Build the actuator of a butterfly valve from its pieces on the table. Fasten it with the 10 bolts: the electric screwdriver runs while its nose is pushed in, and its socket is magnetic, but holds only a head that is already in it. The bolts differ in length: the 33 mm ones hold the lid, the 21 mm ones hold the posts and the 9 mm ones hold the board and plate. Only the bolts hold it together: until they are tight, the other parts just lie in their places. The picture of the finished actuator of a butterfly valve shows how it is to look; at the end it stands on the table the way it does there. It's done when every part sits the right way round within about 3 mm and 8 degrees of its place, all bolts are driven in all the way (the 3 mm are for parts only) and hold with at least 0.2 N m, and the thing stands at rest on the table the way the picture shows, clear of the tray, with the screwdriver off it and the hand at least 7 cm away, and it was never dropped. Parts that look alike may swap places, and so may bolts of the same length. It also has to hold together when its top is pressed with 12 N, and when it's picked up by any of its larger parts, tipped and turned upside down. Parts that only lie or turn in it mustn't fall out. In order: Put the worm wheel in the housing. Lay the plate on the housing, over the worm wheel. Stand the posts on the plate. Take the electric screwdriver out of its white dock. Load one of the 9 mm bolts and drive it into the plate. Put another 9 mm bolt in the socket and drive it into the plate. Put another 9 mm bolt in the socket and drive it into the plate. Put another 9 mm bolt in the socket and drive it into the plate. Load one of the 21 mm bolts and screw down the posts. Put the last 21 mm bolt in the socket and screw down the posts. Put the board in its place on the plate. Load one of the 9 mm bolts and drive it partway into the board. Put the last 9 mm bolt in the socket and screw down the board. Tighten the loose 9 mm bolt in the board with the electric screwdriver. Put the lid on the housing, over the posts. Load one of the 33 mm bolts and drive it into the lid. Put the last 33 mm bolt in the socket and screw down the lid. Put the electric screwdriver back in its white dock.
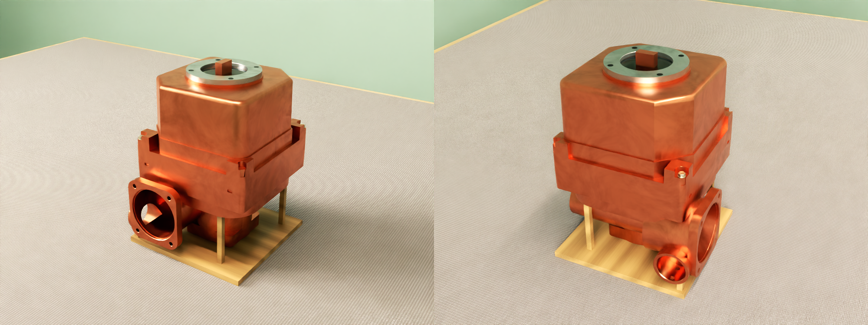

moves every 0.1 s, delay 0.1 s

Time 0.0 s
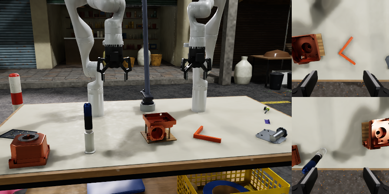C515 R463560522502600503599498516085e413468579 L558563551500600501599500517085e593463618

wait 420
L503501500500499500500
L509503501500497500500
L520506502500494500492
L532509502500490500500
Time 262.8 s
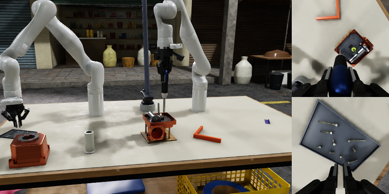C515 R338624553493599515407498464010e375483574 L521565558502600499449500414032e537471633

L500505500
L500505500
L500505500
L500505500
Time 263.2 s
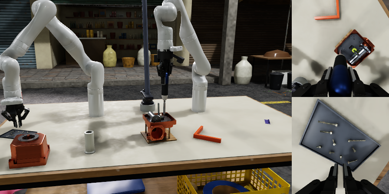C515 R338624553493599515407498464010e375483574 L522567558502600499449500414032e537471633

L500499500
hold
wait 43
L499500500
L498500500
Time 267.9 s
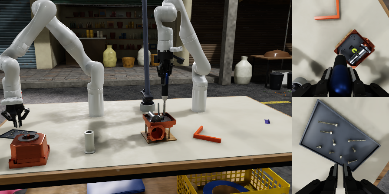C515 R338624553493599515407498464010e375483574 L522567558502600499450501414032e536471633

hold
hold
L500500500
L501502500
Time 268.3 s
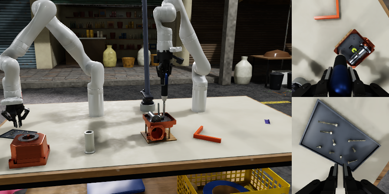C515 R338624553493599515407498464010e375483574 L521568558503600499449500414032e536471633

L501504500
hold
L500499500
hold
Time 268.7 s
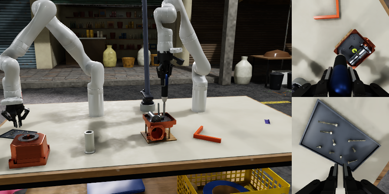C515 R338624553493599515407498464010e375483574 L521569558502600499449500414032e536471633

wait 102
R500501500
R499506501500501500500 L500501500
R498511501500502499500 L500503500
R498514501 L500505500
R499513500 L500506500
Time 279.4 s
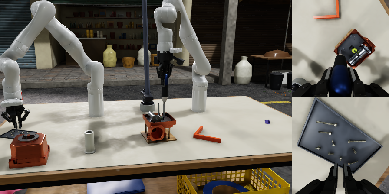C515 R337627553494599515406499466010e373486572 L521569558502600499449501414032e536472632

R501509500
R500503500
L500504501
L500505500
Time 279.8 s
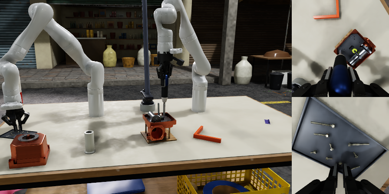C515 R337630553494599515406499466010e372487571 L521569557502600499450501414032e536472632

hold
hold
hold
hold
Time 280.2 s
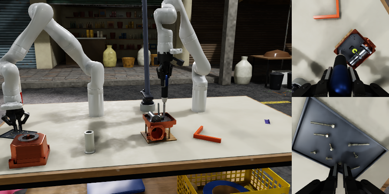C515 R337630553494599515406499466010e372487571 L521570557502600500450501414032e536472632

hold
L500504500
L500505500
hold
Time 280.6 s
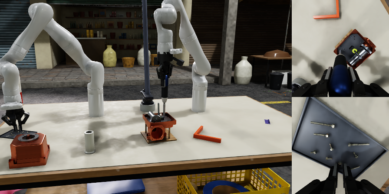C515 R337630553494599515406499466010e372487571 L521570557502600500450501414032e536472632

hold
hold
hold
hold
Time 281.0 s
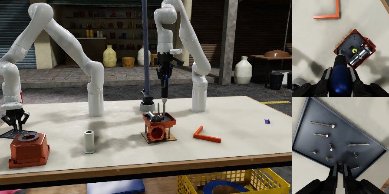C515 R337630553494599515406499466010e372487571 L521570557502600500450501414032e536472632

hold
hold
hold
hold
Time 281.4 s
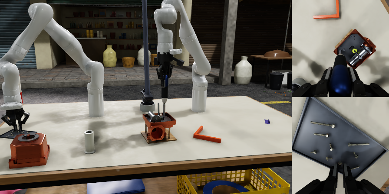C515 R337630553494599515406499466010e372487571 L521570557502600500450501414032e536472632

hold
hold
hold
hold
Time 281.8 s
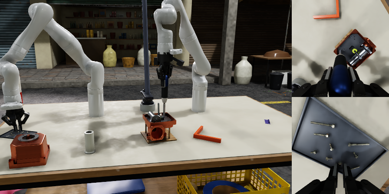C515 R337630553494599515406499466010e372487571 L521570557502600500450501414032e536472632

hold
L500504500
hold
hold
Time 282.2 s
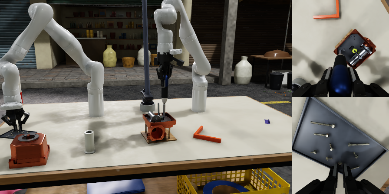C515 R337630553494599515406499466010e372487571 L521570557502600500450501414032e536472632

hold
L500504500
hold
hold
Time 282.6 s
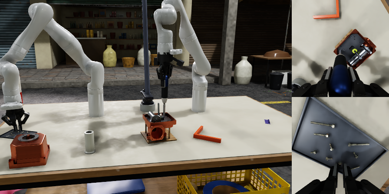C515 R337630553494599515406499466010e372487571 L521570557502600500450501414032e536472632

L500505500
hold
L500504501
L500504501
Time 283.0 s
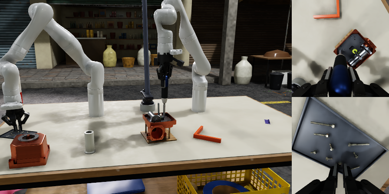C515 R337630553494599515406499466010e372487571 L521571557502600500450501414032e536472632

hold
hold
hold
hold
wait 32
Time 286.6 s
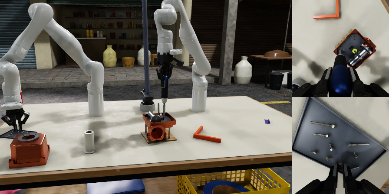C515 R337630553494599515406499466010e372487571 L521571557502600499450501414032e536472632

hold
hold
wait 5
R500500501
R500498501
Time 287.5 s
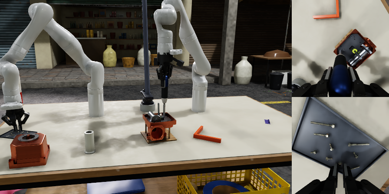C515 R337630553494599515406499466010e372487571 L521571557502600499450501414032e536472632

R499497502
R499498501
hold
R500502500
R500503500
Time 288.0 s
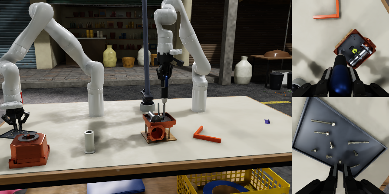C515 R337629554494599515406499466010e372486572 L521571557502600499450501414032e536472632

hold
hold
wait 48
R500501500500500500490
hold
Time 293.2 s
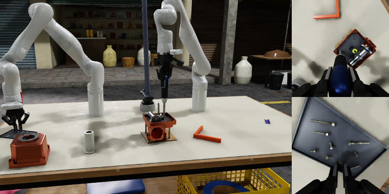C515 R337630554494599515406499466009e372487571 L521571557502600499450501414032e536472632

hold
hold
L500504500
R501496501 L500500500
R502489501 L500493501
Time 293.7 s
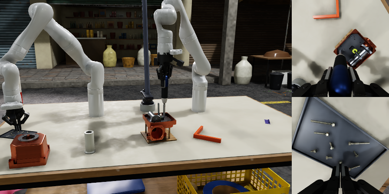C515 R337630554494599515406499466001e372487571 L521571557502600499450501414032e536472632

R513482499499497498500 L500482501
R527479497500493494500 L500470501
R541481497500489491500 L499462500
R549484497499486489500 L500463501
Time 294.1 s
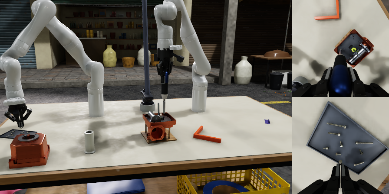C515 R343623554497599515408503461001e375482575 L521564558502600499450500414032e538470634

R553486497499485487500 L499464500
R554485496499486487500 L498465499500500502500
R554485495498486487500 L492476497499500508500
R554486495497485487500 L484490494498500516500e517492503
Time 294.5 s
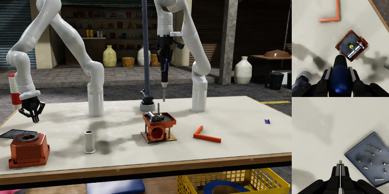C515 R368615552512598514421518441001e380476583 L520547558500600499450499414032e544467634

R553485495496486487500 L479502492497500521500
R554485495496486487500 L478504491496500525500
R554486495496486487500 L477505491495500526500
R555487495495486487500 L477504492495500526500
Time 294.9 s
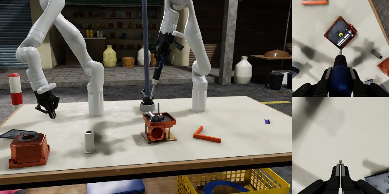C515 R390609550526596512440526424001e383473587 L512548555469595495453480414032e554464635

R554487495494486487500 L480503493496500522500
R553487496494487487500 L485503494497499518500
R553487496493487487500 L490502495497499513500
R553487497493487487500 L494500497498499508500
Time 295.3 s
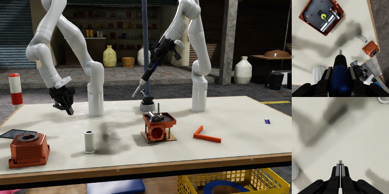C515 R413603549540591512462528412001e383472589 L504550552443582491461463416032e559462633

R553486497492487487500
R553485496492487487500
R554485496491488487500 L500500500499500501500
R554484495491488487500
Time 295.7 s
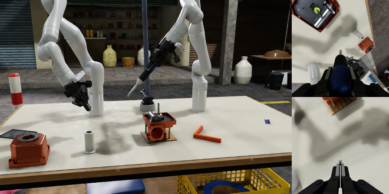C515 R435597548553584511485522404001e383472588 L503550551439579489463460416032e560462633

R554485495490489487500 L500499500500500501500
R555486496490489487500
R491502500502502502500 L500500500
hold
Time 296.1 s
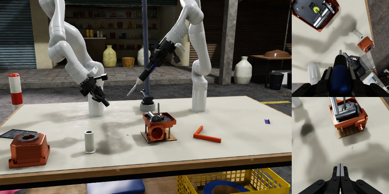C515 R456591548564576511504511401000e382473586 L503550551439578489464460416032e560462633

hold
R503501501
hold
hold
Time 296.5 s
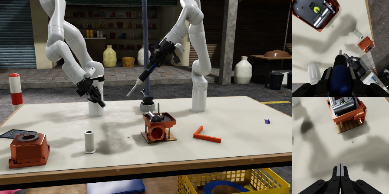C515 R447593547560580511496516401000e382473587 L503550551439578489464460416032e560462633

hold
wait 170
R500500500500501500500 L503498499499501500500
R501501500501502501500 L509498497499502498500
R502502499503506502500 L518498493497504496500
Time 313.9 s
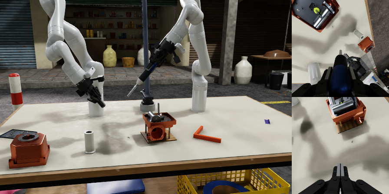C515 R447593547559580510494517402000e382473587 L505550551440579489462460417032e560462633

R504503499506510504500 L529499490496507494500
R506505498509514505514 L539498487495510492500
R507506498511518506506 L546496483494512490500
R508508498512521508500e526493495 L549496482494513489500
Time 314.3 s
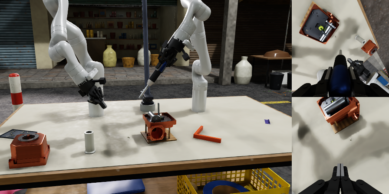C515 R449595546557582509478526406000e386472586 L517549546447584490449459425032e560463630

R509508498513523508500e535491495 L550496483494513489500
R509507498513523508505e539491495 L550496484494514489500
R508507497512524508500e539493496 L549497484495514489500
R509507497511524508500e538494497 L549498483496514488500
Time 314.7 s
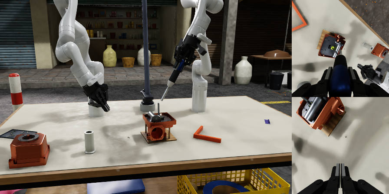C515 R454599544549587508441539429004e403468582 L541548538461592492427464443032e560465621

R510508497511524508500e536496498 L549497483496515489500
R510507497511525508504e536497498 L550497483497515489500
R510508498511525508500e536498499 L551497484497515489500
R509508497510525508500e535499499 L550496484498515489500
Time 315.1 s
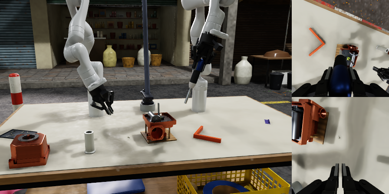C515 R458603542541591506417541463006e418467581 L562546531475597495411475462032e561468610

R509508498510525508500e535500500 L551495483498515489500
R509508497509525508503e535501501 L550496482499515489500
R510508498509525507500e536502501 L549496482499515490500
R509508498508526507500e537504502 L546497482499514490500
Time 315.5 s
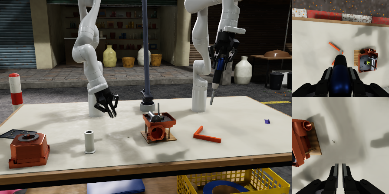C515 R461606540534594506406535497008e429467580 L580545525488599496403488481032e564471602

R509508498508526507500e538505503 L543496484500513491500
R509508497507526507500e539506504 L533497487500510493500
R509508497507526507500e540508505 L522498492500507495500
R509508497507526507500e541510506 L511498495500504497500
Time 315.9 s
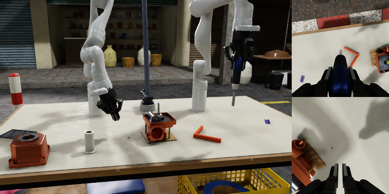C515 R464610539526596505412522542008e449470581 L598544518500600498400500499032e569477591

R510508497506526507500e543512507 L504499498
R509508498505526507500e544514508
R508508498505524506500e542516508
R508508498504523505500
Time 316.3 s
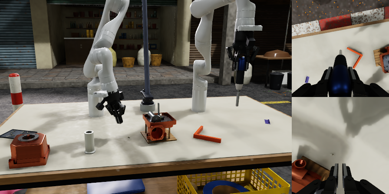C515 R467613538519598505430511570008e463474584 L599544518501600498400501501032e570477590

R508507498503522505500
R508506499503522505500e524511507
R508506498503522505500
R508507498503523505500
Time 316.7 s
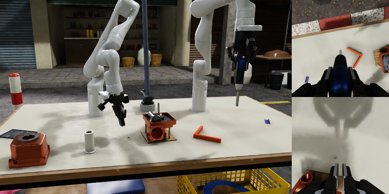C515 R470616537513599504460501592008e478481587 L599544518501600498400501501032e570477590

R507507497503523504500
R507507498502523504500
R507506497502523504500
R508507498502522504500e526518510
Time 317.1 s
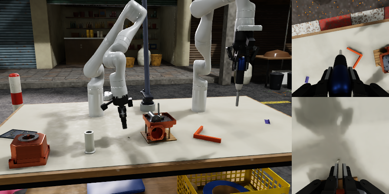C515 R472619537508600504493496600008e486486590 L599544518501600498400501500032e570477590

R508507497501523505500e533525512
R509507498501522505500e533527514
R508506497500522504500
R507506497500521503500e523523510
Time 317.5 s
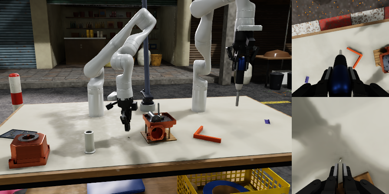C515 R475622536503600504527496596008e499496595 L598544518501600498400501501032e570477590

R506506498500519503500e517518507
R505505498500515503500
R503504499500510502500
R502503500500506501500
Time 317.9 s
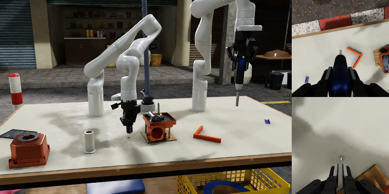C515 R477624536499600503548497588008e505503598 L599544518501600498400501500032e570477590

R501501499500503500500
hold
hold
hold
hold
